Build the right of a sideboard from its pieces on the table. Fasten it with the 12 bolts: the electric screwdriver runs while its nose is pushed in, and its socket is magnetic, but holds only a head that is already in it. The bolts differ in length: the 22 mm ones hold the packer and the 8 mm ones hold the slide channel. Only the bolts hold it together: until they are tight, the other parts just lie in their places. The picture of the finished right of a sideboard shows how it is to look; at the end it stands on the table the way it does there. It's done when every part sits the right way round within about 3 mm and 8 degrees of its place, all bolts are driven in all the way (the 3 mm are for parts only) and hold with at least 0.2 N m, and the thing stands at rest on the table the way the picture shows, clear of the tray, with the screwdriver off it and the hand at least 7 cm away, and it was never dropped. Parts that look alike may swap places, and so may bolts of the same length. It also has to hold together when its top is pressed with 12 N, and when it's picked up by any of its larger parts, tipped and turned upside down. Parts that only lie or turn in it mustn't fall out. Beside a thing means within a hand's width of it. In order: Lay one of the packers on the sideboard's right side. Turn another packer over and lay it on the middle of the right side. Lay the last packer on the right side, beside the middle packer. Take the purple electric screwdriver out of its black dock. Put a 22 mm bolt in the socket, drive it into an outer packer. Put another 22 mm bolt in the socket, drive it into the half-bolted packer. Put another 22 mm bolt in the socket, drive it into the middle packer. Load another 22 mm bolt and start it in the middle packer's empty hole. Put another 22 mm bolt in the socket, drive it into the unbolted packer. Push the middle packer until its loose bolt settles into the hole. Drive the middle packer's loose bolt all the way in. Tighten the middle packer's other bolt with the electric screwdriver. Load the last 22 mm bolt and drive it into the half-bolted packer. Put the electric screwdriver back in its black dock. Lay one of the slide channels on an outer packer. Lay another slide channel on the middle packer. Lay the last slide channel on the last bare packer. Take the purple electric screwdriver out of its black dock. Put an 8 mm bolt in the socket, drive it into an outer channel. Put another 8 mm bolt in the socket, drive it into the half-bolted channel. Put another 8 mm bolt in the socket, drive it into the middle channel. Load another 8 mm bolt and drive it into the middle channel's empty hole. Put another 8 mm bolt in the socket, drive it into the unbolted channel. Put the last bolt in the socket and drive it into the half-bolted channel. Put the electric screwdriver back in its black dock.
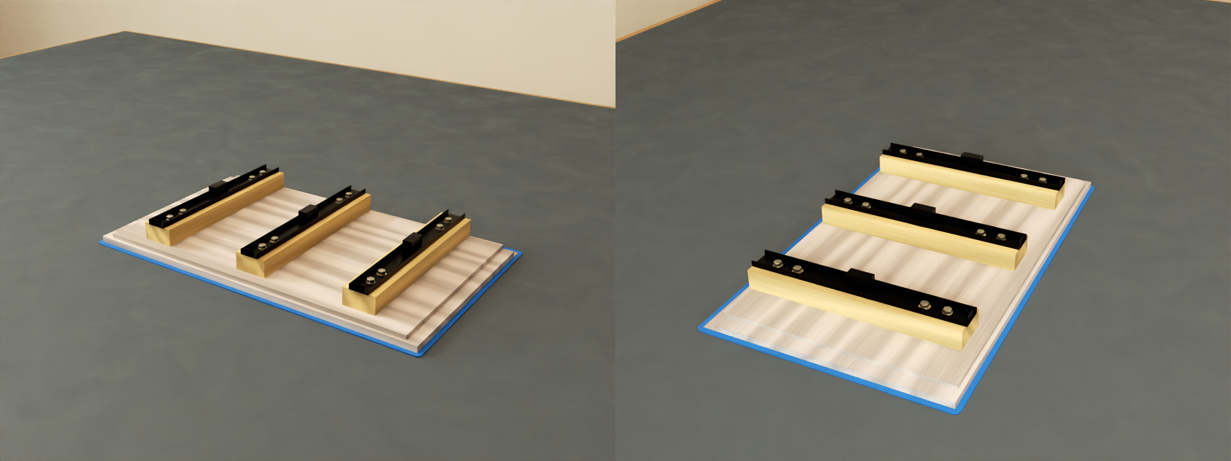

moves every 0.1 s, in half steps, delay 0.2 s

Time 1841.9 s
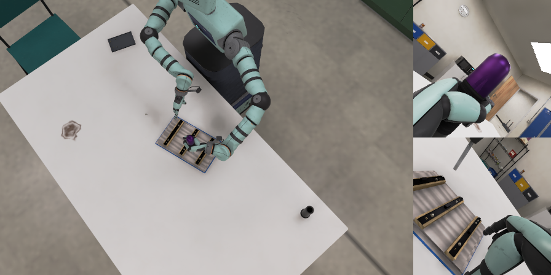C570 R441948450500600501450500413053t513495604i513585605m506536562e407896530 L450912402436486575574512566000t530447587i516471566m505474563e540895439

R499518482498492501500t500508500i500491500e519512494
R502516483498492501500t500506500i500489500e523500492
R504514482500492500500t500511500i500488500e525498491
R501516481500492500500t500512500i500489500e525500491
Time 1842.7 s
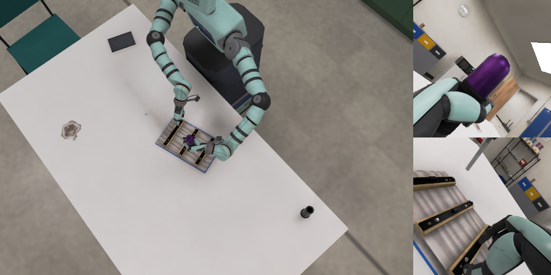C570 R441957440500600501462501408020t513516605i513561606m506536562e415899527 L450912402436486575574512566000t530447587i516471566m505474563e540895439

R499512489497492499500t500510500i500494500
Rt500504499i500494498e511528503
R500498504t501513495i502483494m500500498e509532504
R499500503t502520491i504476489m500500497
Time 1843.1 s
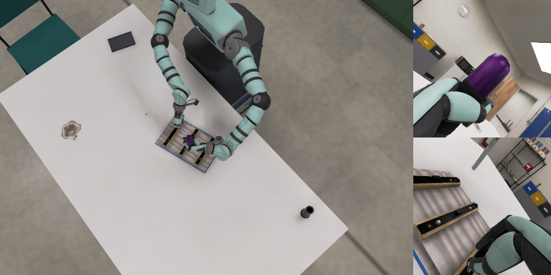C570 R441961436500600501467501405005t513526605i513552606m506536562e419904527 L451912402436486575574512566000t530447587i516471566m505474563e540895439

R501506497500498500500t504527487i506473485
R501504497m500500497 L500494504
Rt504523488m500500497
Rt506525487i505479486
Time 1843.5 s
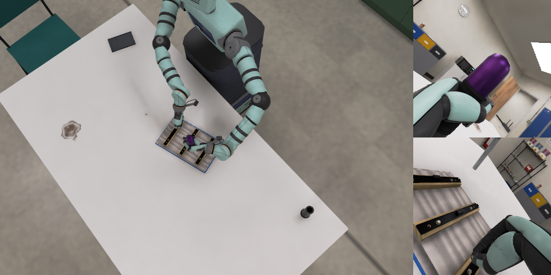C570 R441962435501600501468501405000t512533602i515539602m506537559e421907527 L450912402436486575574512566000t530447587i516471566m505474563e540894439

Rt507524488i504481488m500500497
Rt508518492i503487492
Rt506509496i501497498m500500498
Rt505506498i500499500m500500498
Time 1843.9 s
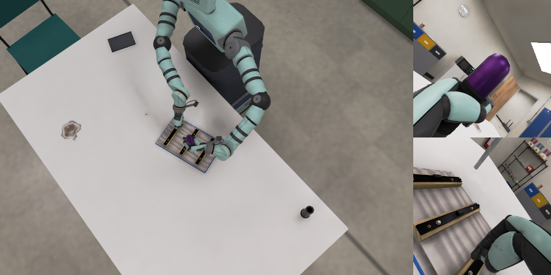C570 R441962435500600501468501405000t509544598i517528596m506537556e421907527 L450912403436486575574512566000t530447587i516471566m505474563e540894439

Rt505504499i500501501m500501498
Rt505503500
Rt505504499i500498499
Rt506506498i501497498
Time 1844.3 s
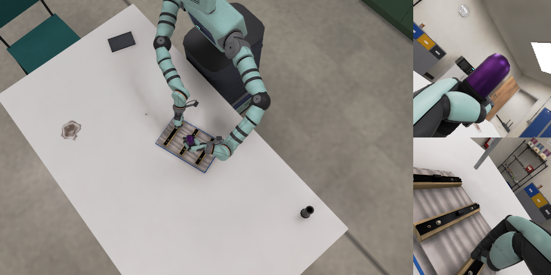C570 R441962435500600501468501405000t509543599i516530599m506538553e421907527 L450912402436486575574512566000t530447587i516471566m505474563e540894439

hold
Rt505503498i500499499 Li500492476
Rt505501499i500501501 Lt497489493
Rt504489505i497516507m500499507
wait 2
Rm499500504 Li501492476
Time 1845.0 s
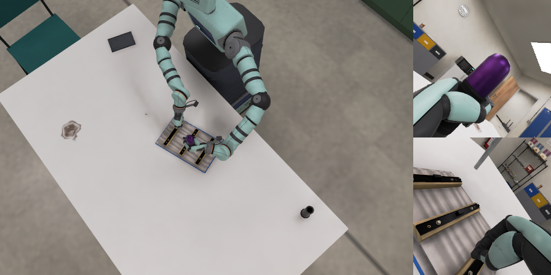C570 R441962435500600501468501405000t508542600i516534601m506537556e421907527 L450912402436486575574512566000t530447587i516471566m504474563e540894439

Lt498489493
Ri498511504
Rm500500501
hold
hold
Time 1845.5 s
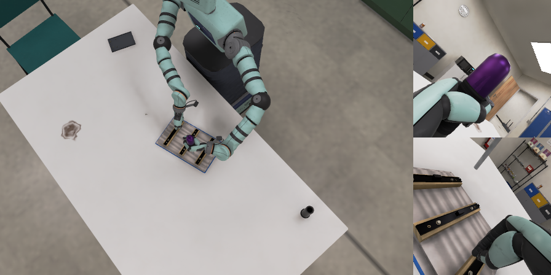C570 R441962435500600501468501405000t507539602i515538602m505536562e421907527 L450912402436486575574512566000t530447587i516471566m505474563e540894439

hold
hold
hold
hold
Lt499489493
hold
hold
hold
hold
hold
hold
Lt498489493
hold
hold
hold
hold
hold
hold
Li501492476
hold
hold
hold
hold
hold
Lt497489493
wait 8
Lt498489492
hold
Lm501488484
hold
hold
hold
hold
Lt498490494
hold
hold
hold
hold
Lm500488484
hold
hold
hold
hold
Rt506488503i498514503
Rt506486503i498516503
hold
Ri499507501 Lm500489484
Li500492476
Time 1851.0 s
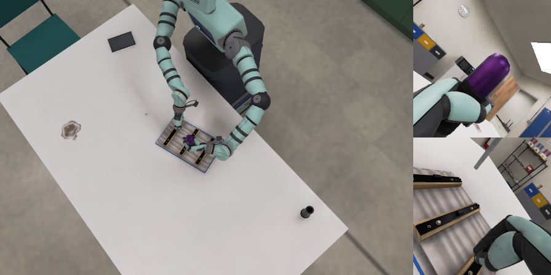C570 R441962435500600501468501405001t511529604i514550605m505536562e421907527 L450912402436486575574512566000t530447587i516471566m505474563e540894439

hold
Rt500499500
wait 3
Li501492476
hold
R500500504
R498510505498498501500
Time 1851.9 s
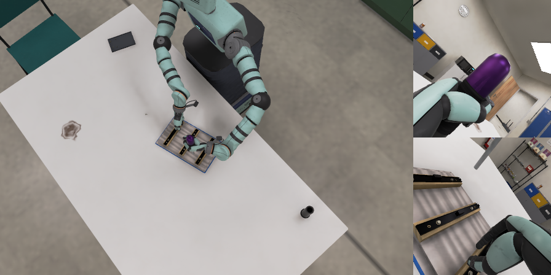C570 R441962435500600501468501405007t513525604i513553605m505537562e421907527 L450912402436486575574512566000t530447587i516471566m505474563e540894439

R498516505
R497514506
R498512505
R498510505 Lt499489493
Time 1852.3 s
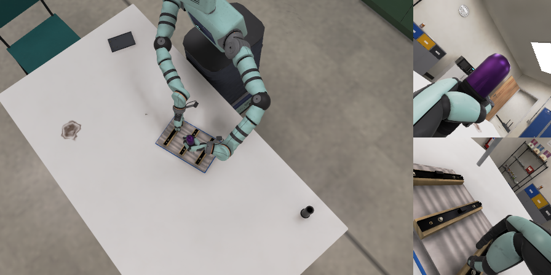C570 R440966435500600500469500405007t513525604i513553605m505537562e421909527 L450912402436486575574512566000t530447587i516471566m505474563e540894439

R498506505
hold
Lt495486492i501492474m500490480
Lt495485492i501491475m500493480
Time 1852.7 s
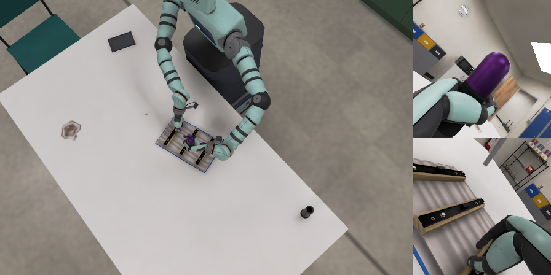C570 R440968435500600500469500405007t513525604i513553605m505537562e422910527 L450912402436486575574512566000t534456592i516473570m505475568e540894439

Lt495484491i501491475m500494480
Lt496484491i501491476m500495481
Li500493478m500496483
Lt497487494
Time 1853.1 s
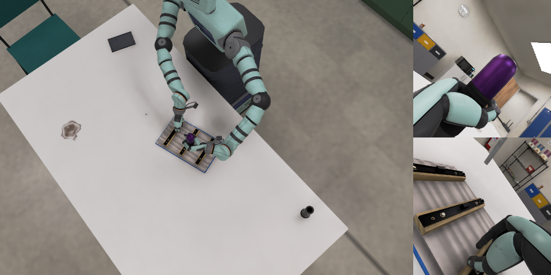C570 R440968435500600500469500405007t513525604i513554605m505537562e422910527 L450912402436486575574512566000t533461593i517473572m504470572e540894439

Lt498486494i500497485
Lt499488494m500499486
Lt499489495
hold
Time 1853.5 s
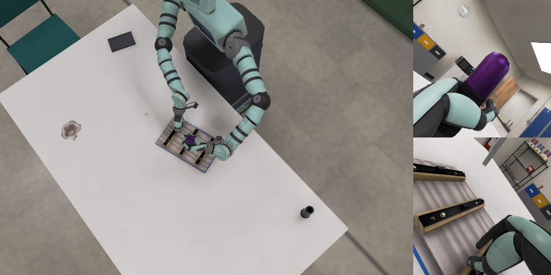C570 R440968435500600500469500405007t513525604i513554605m505537562e422910527 L450912402436486575574512566000t531458592i517466571m504468571e540894439

Lt498491496
hold
hold
hold
